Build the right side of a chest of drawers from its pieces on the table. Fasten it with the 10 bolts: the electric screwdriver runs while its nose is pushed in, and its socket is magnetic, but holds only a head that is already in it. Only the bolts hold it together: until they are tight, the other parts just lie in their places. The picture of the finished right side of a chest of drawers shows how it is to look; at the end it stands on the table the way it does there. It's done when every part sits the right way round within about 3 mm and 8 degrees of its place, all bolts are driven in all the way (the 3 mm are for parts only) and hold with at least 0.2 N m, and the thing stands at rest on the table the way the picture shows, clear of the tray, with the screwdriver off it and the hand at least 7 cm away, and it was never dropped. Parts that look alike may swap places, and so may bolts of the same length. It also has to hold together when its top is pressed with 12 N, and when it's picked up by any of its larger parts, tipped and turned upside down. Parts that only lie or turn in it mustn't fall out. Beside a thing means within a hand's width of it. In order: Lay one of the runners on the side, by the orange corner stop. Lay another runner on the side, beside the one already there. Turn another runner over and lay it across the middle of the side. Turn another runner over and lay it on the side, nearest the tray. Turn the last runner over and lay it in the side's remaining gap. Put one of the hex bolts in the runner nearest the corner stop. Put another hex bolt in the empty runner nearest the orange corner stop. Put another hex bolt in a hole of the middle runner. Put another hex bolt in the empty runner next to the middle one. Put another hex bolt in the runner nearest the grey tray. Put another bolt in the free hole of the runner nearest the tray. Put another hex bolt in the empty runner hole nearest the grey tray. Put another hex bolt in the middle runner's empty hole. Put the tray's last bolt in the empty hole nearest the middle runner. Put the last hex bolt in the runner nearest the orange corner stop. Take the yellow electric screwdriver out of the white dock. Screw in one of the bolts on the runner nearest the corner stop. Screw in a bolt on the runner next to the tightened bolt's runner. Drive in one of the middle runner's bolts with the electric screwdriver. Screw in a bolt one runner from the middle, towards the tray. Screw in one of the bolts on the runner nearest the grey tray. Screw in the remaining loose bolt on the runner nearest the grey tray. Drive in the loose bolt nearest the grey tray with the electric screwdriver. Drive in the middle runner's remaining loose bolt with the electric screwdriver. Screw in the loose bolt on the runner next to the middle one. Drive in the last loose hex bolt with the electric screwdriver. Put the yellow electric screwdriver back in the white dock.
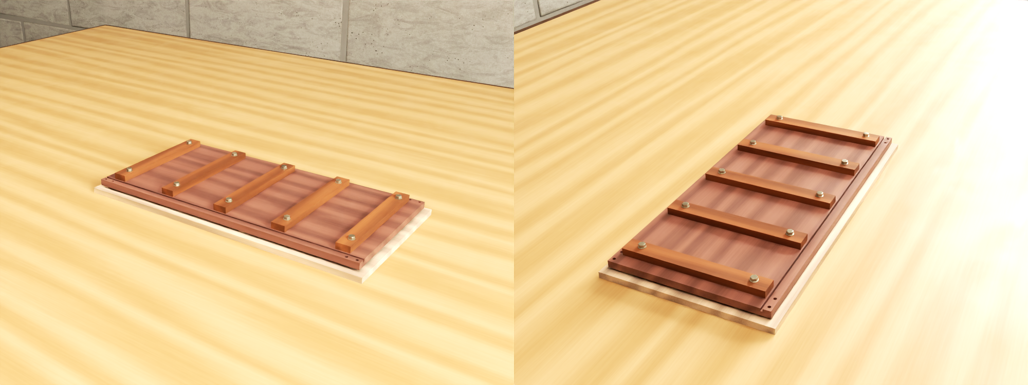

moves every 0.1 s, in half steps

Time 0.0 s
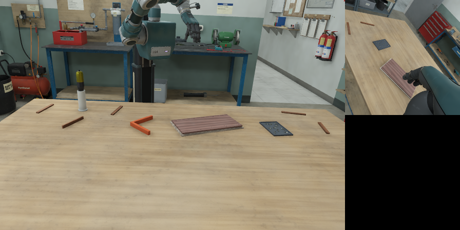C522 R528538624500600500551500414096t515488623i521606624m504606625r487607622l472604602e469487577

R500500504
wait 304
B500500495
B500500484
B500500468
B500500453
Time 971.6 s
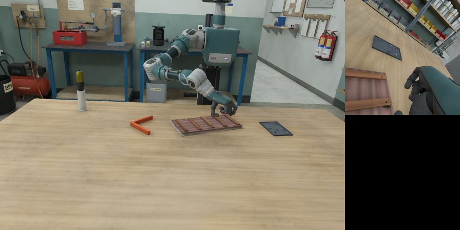C522 R563613529520598494594480474027t516518607i516575608m507543574r490541566l478538560e478575598

Rt501511499i501488500
Rt501509500i502488500
Ri501490500
Ri501495500
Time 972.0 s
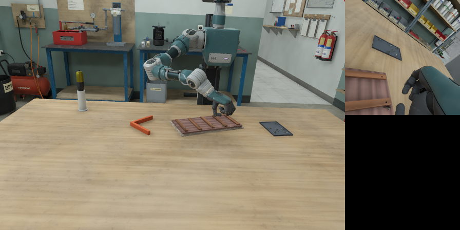C522 R563613529520598494594480474008t517529607i518561608m507543574r490541566l478538560e478575598

Rt500505500i500497500
Rt499500499i500498499l501501500
Rt500503497i501492496m500500498r500500498l501501498
Rt501511493i503486491m500500497r500500497l501500497
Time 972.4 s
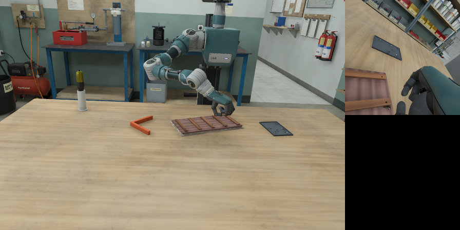C522 R563613529520598494594480474003t517532606i519557607m507543574r490541566l479539559e478575598

Rt502516491i503484490m500500497l501500497
Rt500496503i499507504m499500499r500499500l501500500
Rt500497504i498509505m499500502r500500502l500500502
Rm500500503
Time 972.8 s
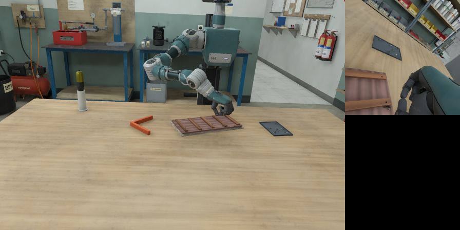C522 R563613529520598494594480474000t518535605i519555606m506543572r490540564l479539558e478575598

Rr500500502
Rl500500501
hold
Ri500499501
Rt500503496i499500507
Rt501507488i499494514
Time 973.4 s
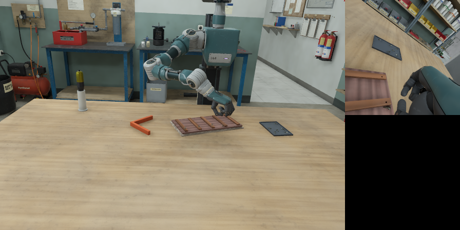C522 R563613529520598494594480474000t518537604i518559612m507543574r490540566l478539560e478575598

Rt502508483i499490515
Rt503506481i500489509
Rt502503485l499500500
Ri500497499
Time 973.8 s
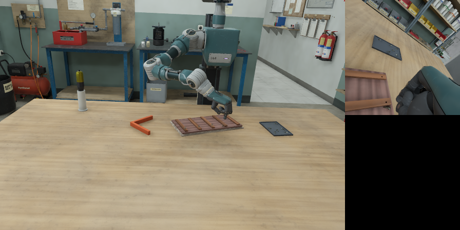C522 R563613529520598494594480474000t521544583i517548625m507543574r490540566l478539560e478575598

Ri500499500
Rt500500498
Ri500499500
R502506502
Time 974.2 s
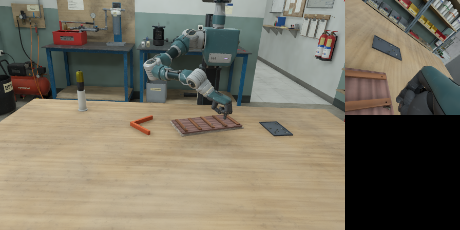C522 R563613529520598494594480474000t521544580i517548625m507543574r490540566l478539560e478575598

R502520502
R502528502
R502528502
R502518504
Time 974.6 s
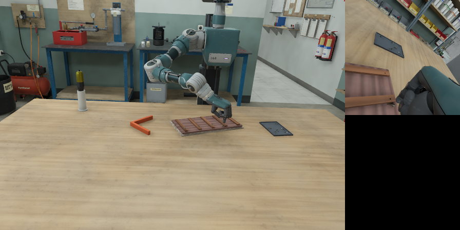C522 R563618529520598494594480474000t521544580i517548624m507543574r490540566l478539560e479577599

hold
hold
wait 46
R502502502
R504506502
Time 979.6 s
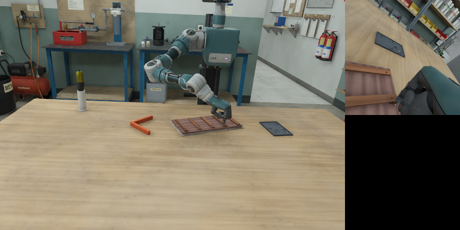C522 R563619529520598494594480474000t521544580i517548624m507543574r490540566l478539560e479578599

R504510502
R504508500
R502504500
hold
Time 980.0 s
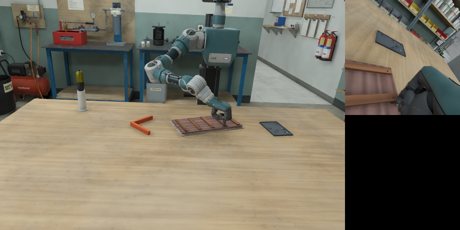C522 R564621529520598494594480474000t521544580i517547624m507543574r490540566l478539560e480579599

R500500502
hold
R500500502
R500500502
hold
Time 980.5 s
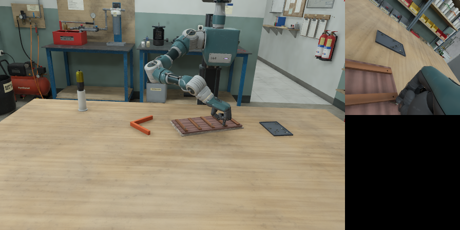C522 R563621529520598494594480474000t521544580i517548624m507543574r490540566l478539560e480579599

R500500502
hold
R500500500
R500502500
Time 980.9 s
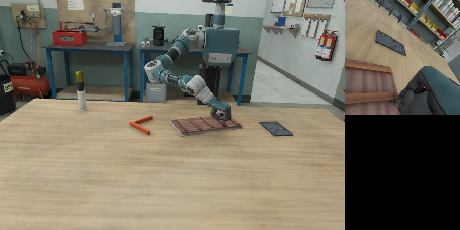C522 R563621529520598494594480474000t521544580i517548624m507543574r490540566l478539560e480579599

hold
R500502502
R500502502
hold
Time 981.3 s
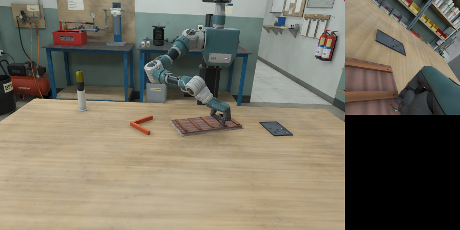C522 R563622529520598494595480474000t521544580i517547624m507543574r490540566l478539560e480579599

R500502500
R500502500
hold
R500500502
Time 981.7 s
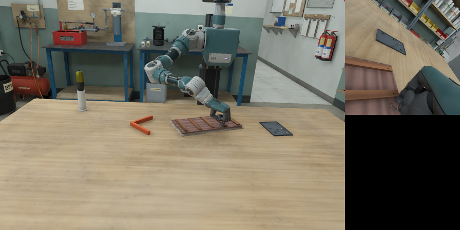C522 R562622529520598494595480474000t521544580i517547624m507543574r490540566l478539560e480579599

R498500502
R494500502
R494500502
R494500502
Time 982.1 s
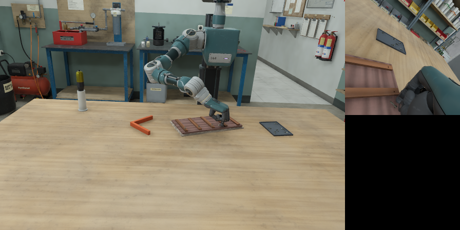C522 R561622529520598494594480474000t521544580i517547624m507543574r490540566l478539560e479579600

R494498504
R492498505
R492498507e492494503
R494500506
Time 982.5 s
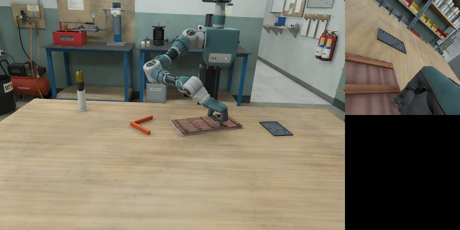C522 R559622529520598494594480474000t521544580i517547624m507543574r490540566l478539560e478579600

R494498506
R496500506
hold
R502494502
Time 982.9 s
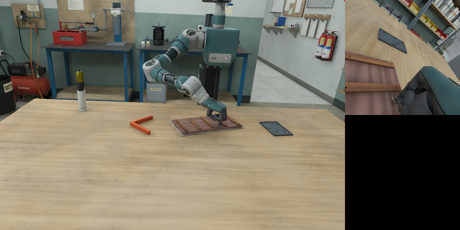C522 R559622530520598494594480474000t521544580i517547624m507543574r490540566l478539560e477578601

R502484500
R502474496
R497468488
R495464480
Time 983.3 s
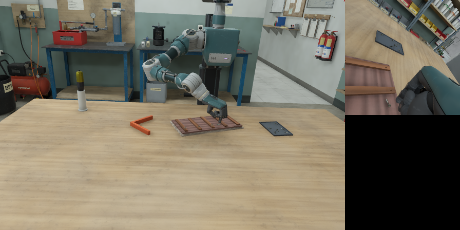C522 R558618529520598494595480474000t521544580i517547624m507543574r490540566l478539560e477577600

R492464474
R495474480
R499486490
hold
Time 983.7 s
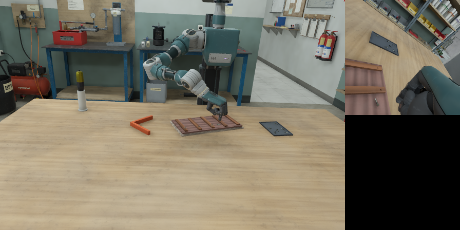C522 R557613525520598494594480474000t521544580i517547624m507543574r490540566l478539560e478575598

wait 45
Rt500500504i499505502
Rt499497521i498520504
Rt497477540i498541503l501500500
Rt495455540i498551499
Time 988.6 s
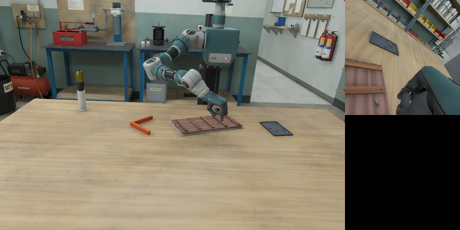C522 R557613525520598494594480474000t520541601i516564628m507543574r490540566l478539560e478575598

Rt496450524i500539497
hold
Rt499482497i500510497
hold
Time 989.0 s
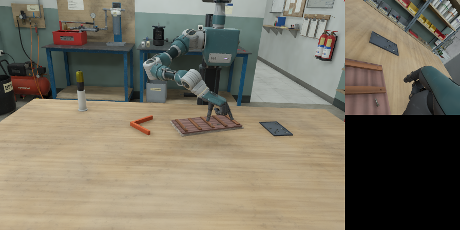C522 R557613525520598494594480474065t516493625i515602625m507543574r490540566l478539560e478575598

Ri500503499
hold
hold
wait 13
R502496504500502500500t500503501i500497501
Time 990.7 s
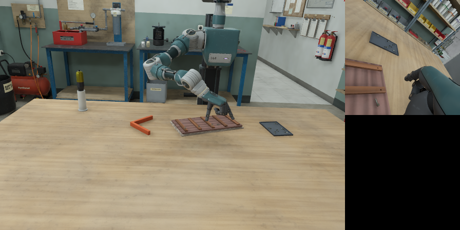C522 R557613525520598494594480474072t515488623i515606624m507543574r490540566l478539560e478575598

R500484506502510500500t500508502i500492502
R501474508506522502500t500511501i500489501
R499478512510538503500t500512500i500488500
R499492514514552505500t500510498i500489494
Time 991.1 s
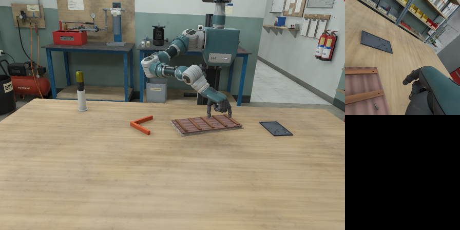C522 R557610526518598496590482460055t515499625i515594625m507543574r490540566l478539560e475572599

R497510516516558505500t500509493i500488487e475482516
R497524516516558503500t500511486i500488483
R497538516516556499500t501511485i501490488
R499546514516552497500t501510488i501490494
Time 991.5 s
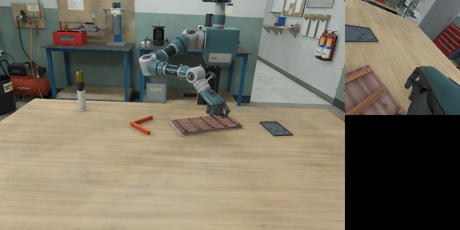C522 R556615529516599501564490424031t516514610i516577608m507543574r490540566l478539560e471571602

R499550512512540497500t501512494i501490499
R501544508508524499500t501512498i501488500
R502526506t501511499i501488500
R502508504500504500500i501490500
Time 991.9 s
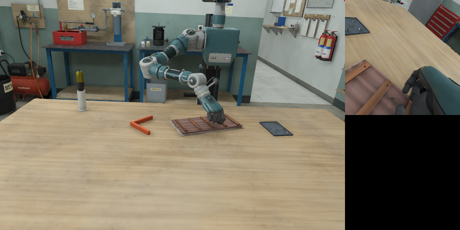C522 R555622531517599503552494415010t517528607i518563608m507543574r490540566l478539560e472575604

R502500502i501495500
Rt500505500i500497500
Rt500506500
Rt500502498i501493497m500500499r500500499l501500499
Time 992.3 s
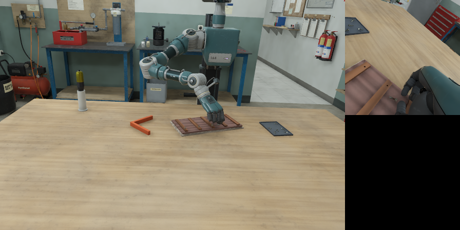C522 R555623531517599503551494414003t517533607i518559608m507543574r490540566l478539560e472575604

Rt502510494i503486492m500500497r500500497l501501498
Rt502515490i504482488l501501497
Rt502513493i503489493m500500497r500500497
Rt499498502i498508504m500500502r500500502l500500502
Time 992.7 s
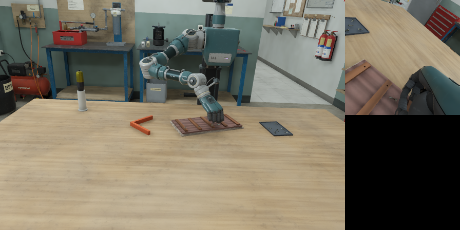C522 R555623531517599503551494414000t518539603i520550604m507543571r490540563l479540557e472575604

Rt499498503r500500502l500500502
Rt499497503
Rm499501502r500500501l500500501
hold
hold
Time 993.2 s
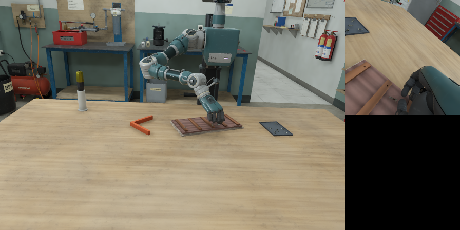C522 R555623531517599503551494414000t517536606i518558608m506544574r490540566l479539560e472575604

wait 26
R504500504
R508502505500500502500
R511504509500502502500
R511504507
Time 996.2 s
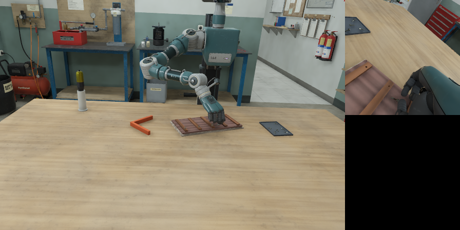C522 R556623531516599503551494414000t517536606i518558608m506544575r490540566l479539560e472576604

R509506507
R510506505
R508508505
R506508504
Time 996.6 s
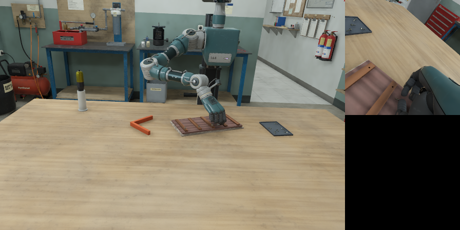C522 R558624532516599503551494414000t517536606i518558608m506544575r490540566l479539560e473577604

R502510504
R502508502
R502508502
R502506502
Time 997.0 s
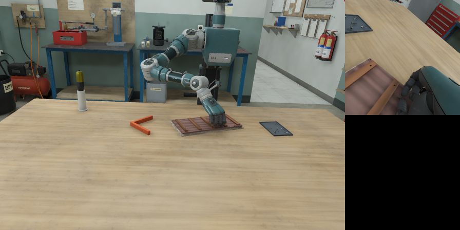C522 R558626532516599503551494414000t517536606i518558608m506544575r490540566l479539560e473578604

R502506502
R502500502
R502498500
Rt500499501
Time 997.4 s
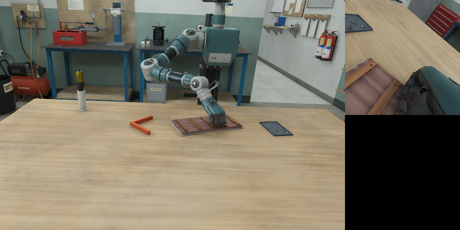C522 R558627532516599503551494414000t517536606i518558608m506544575r490540566l479539560e473578604

hold
hold
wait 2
Rt500504500i500495500
hold
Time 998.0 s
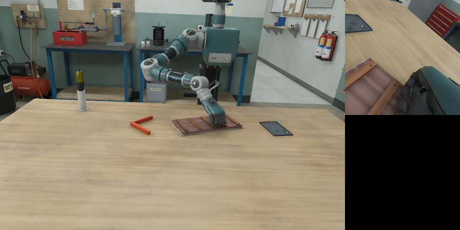C522 R558627532516599503551494414000t517537606i519556608m506544575r490540566l479539560e474578604

hold
Rt500503500i500496500
Rt500503500i500497500
Rt500500499i500499499m500500499
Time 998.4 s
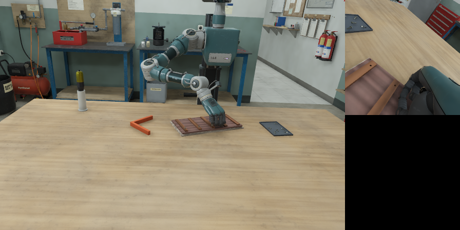C522 R558626532516599503551494414000t517540607i519552608m506544575r490540566l479539560e473578604

Ri500499499m500500498r500501498l500500498
Rm500500497
Rt500501500i500498500r500500498l500500498
Rm500499498r500500498
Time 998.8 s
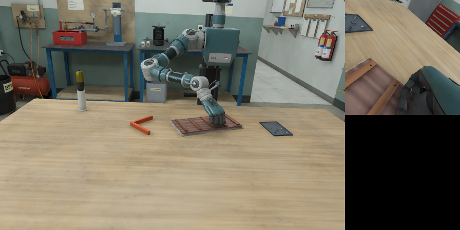C522 R558627532516599503551494414000t517540606i519551608m506544572r490540564l479539558e473578604

Rl500500499
Ri500499499
Rt500502499m500500499
hold
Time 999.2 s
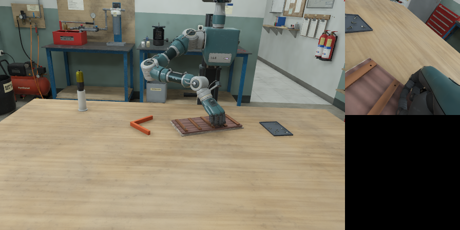C522 R558627532516599503551494414000t517540606i519551607m506543571r490541563l478539557e473578604

hold
hold
hold
hold
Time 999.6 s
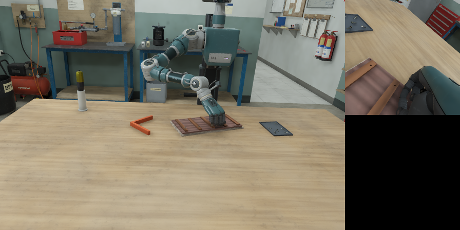C522 R558627532516599503551494414000t517541606i519551607m506543570r490541563l478540557e473578604

hold
hold
hold
hold
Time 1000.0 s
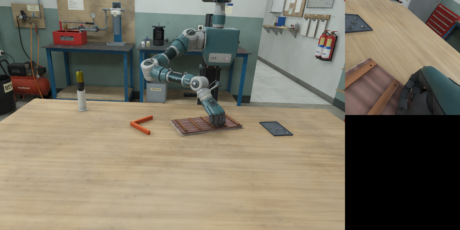C522 R558627532516599503551494414000t517541606i519551607m506543570r490541563l478540557e473578604

hold
hold
Rt501501500
hold
